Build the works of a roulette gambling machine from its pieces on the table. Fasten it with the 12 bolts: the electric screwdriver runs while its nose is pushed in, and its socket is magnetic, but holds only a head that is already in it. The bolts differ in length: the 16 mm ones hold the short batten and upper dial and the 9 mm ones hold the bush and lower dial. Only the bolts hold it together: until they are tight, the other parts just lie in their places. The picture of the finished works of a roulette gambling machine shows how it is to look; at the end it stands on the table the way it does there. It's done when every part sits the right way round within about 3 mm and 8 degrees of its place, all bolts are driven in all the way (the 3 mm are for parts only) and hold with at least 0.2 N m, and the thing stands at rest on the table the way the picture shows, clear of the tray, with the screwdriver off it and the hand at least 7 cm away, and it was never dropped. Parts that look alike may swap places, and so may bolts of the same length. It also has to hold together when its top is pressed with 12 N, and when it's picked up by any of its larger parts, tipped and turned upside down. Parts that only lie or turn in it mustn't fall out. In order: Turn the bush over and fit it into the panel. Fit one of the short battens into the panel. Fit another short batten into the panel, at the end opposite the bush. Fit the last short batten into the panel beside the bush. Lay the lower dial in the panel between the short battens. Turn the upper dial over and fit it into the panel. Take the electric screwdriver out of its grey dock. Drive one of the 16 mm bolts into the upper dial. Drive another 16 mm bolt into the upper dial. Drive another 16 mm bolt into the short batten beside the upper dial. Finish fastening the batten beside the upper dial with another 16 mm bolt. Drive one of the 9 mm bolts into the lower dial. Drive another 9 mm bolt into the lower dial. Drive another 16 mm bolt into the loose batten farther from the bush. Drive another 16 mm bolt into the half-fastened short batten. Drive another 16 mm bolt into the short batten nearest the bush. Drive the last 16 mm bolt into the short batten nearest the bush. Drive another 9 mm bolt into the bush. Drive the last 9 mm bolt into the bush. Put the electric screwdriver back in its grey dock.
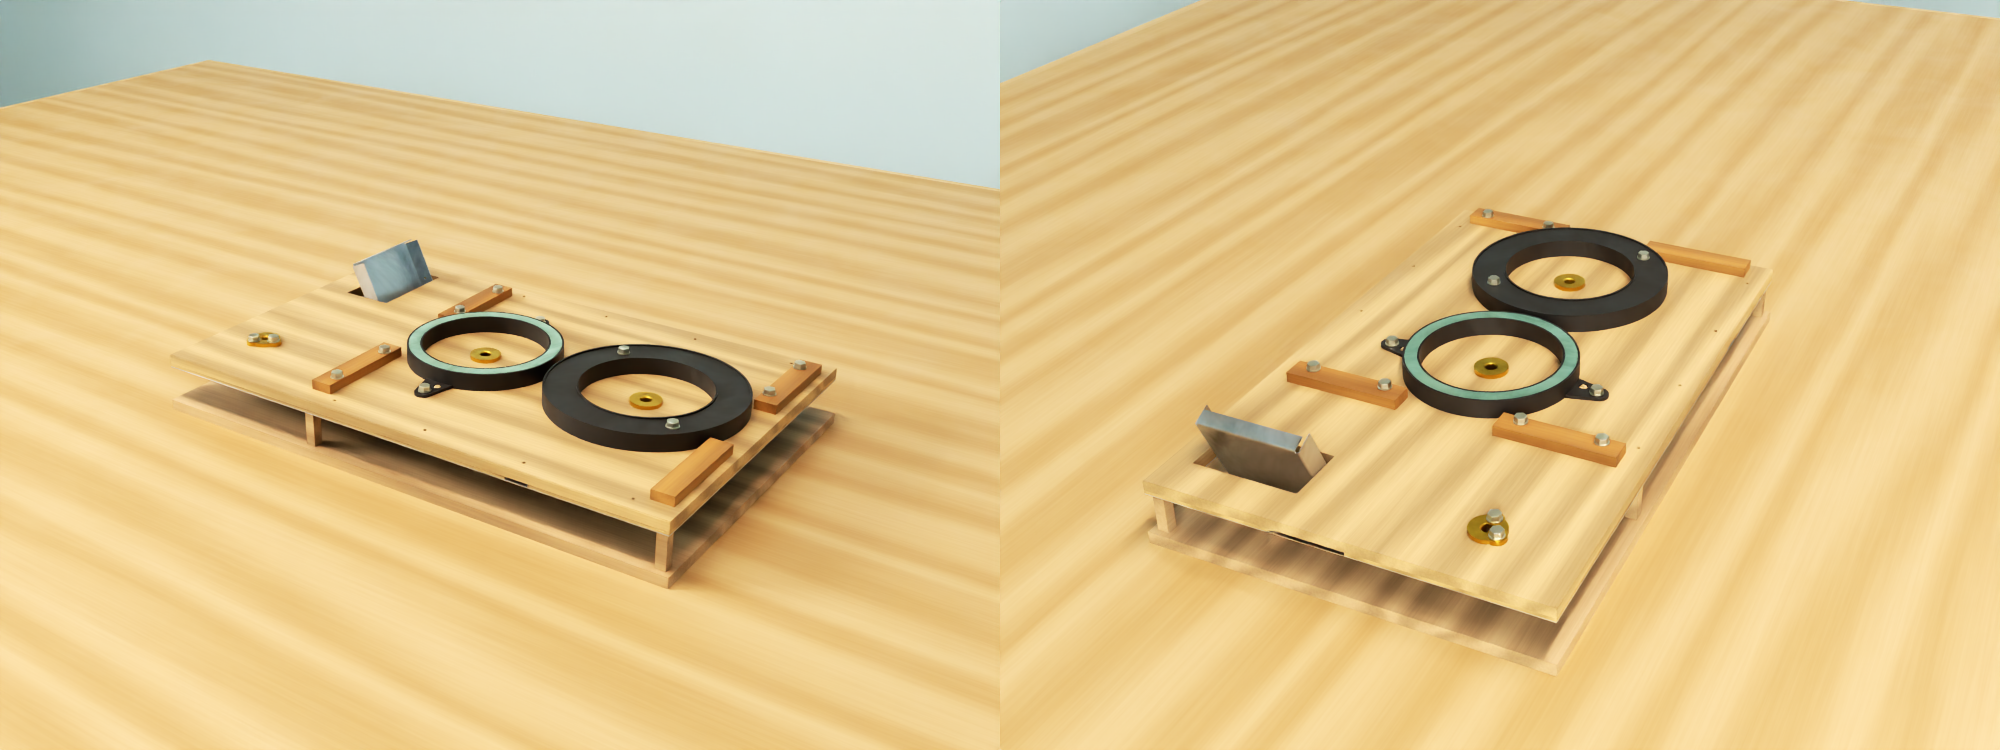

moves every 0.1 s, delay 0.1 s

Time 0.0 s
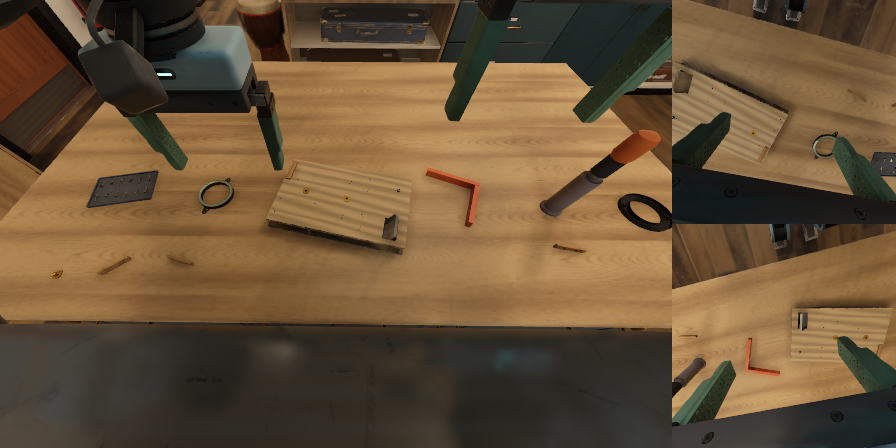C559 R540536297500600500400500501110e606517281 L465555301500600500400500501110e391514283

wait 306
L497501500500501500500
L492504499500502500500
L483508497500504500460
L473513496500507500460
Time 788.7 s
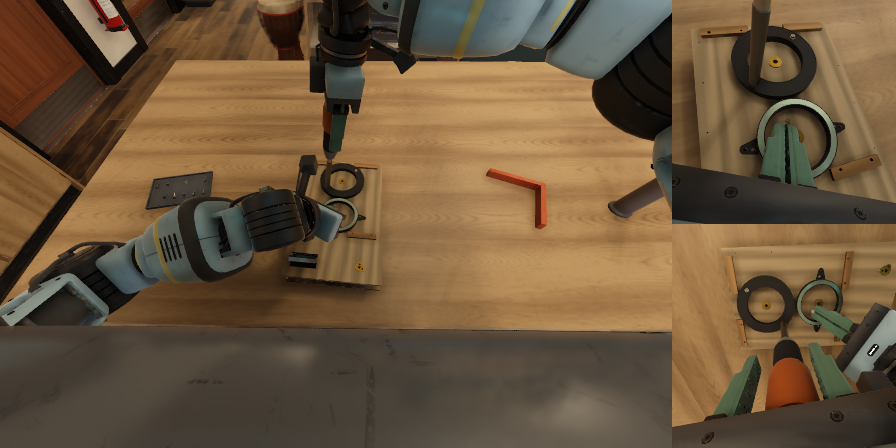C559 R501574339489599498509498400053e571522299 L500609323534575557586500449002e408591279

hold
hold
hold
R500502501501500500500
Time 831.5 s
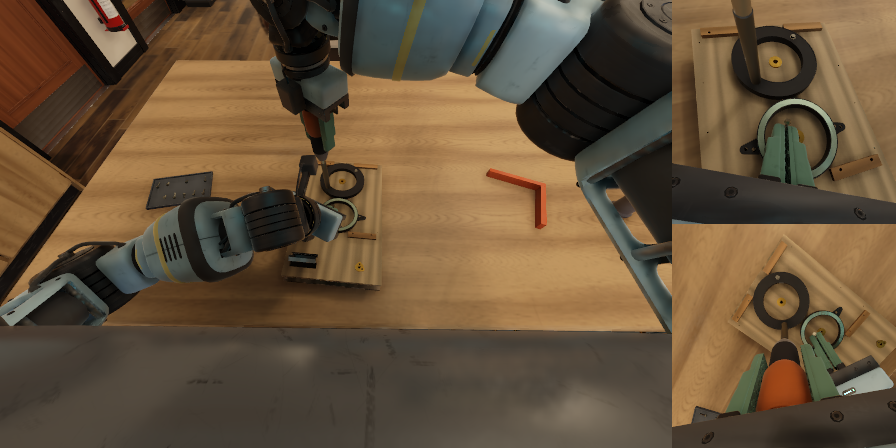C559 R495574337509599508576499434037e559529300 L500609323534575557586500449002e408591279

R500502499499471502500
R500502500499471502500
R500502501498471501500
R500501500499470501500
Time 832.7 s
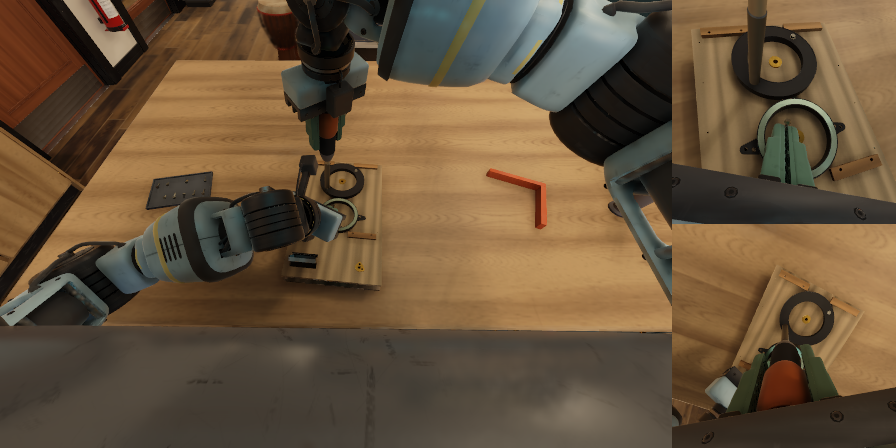C559 R497574337495599509575498566037e569531301 L500609323534575557586500449002e408591278

R502501502499467500500
R502500503498467499500
R502500503498466499500
R503501503499467499500
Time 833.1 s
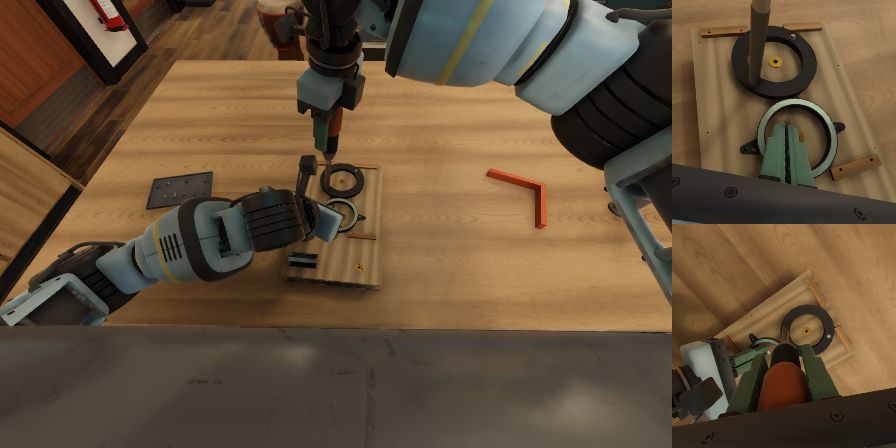C559 R498574338490599505533499594037e571533301 L500609323534575557586499449002e408591279

R503500503500467499500
R502500504500467498500
R501500505500467497500
R501500505501467498500
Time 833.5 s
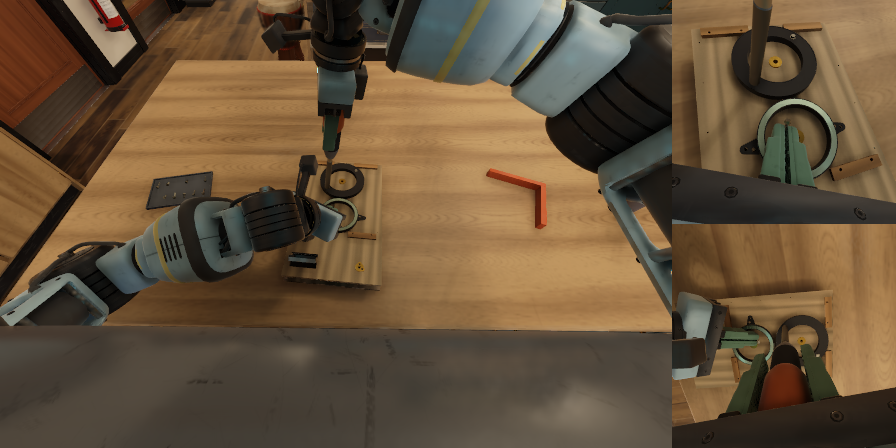C559 R498574339489599499483500599037e569534301 L500609323534575557586500449002e408591278

R501500505501468499500
R500500506502468498500
R499500506502469499500
R499500505502469500500
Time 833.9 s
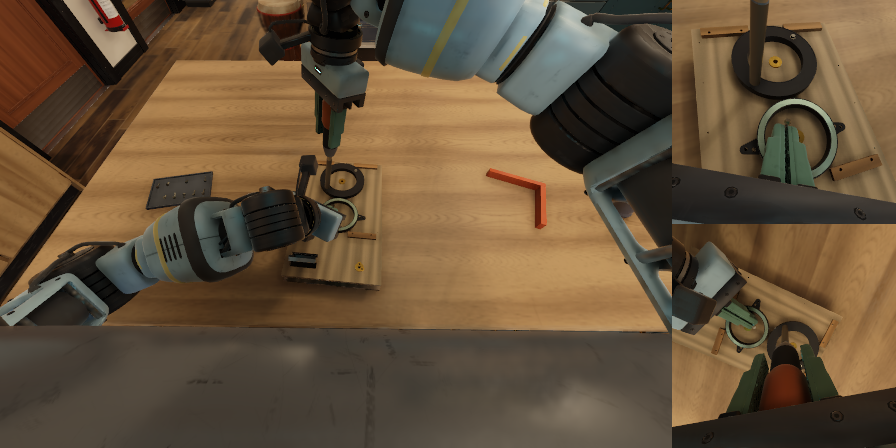C559 R498574340491599493439500579037e565534301 L500609323534575557586500449002e408591279

R498500505503469500500
R497500506503469500500
R496500505502470500500
R497500505502471501500
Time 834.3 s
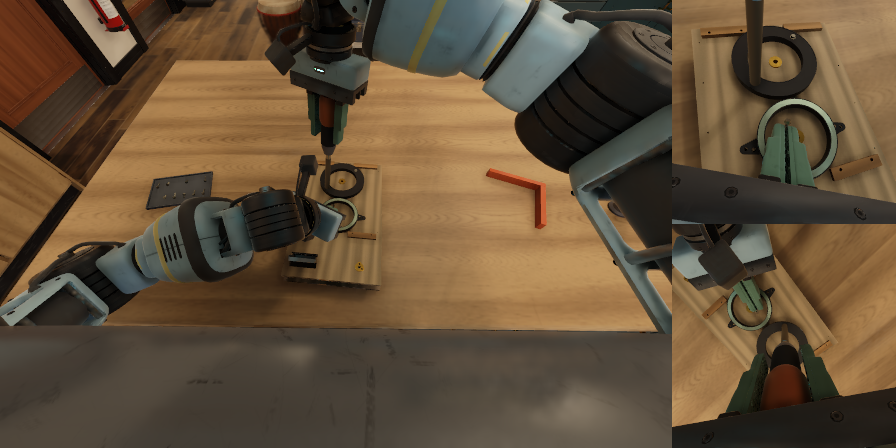C559 R497574341497599490407501537036e560533301 L500609323534575557586500449002e408591279

R497500505502472502500
R497501505502473501500
R495500504502474501500
R496500503502474502500
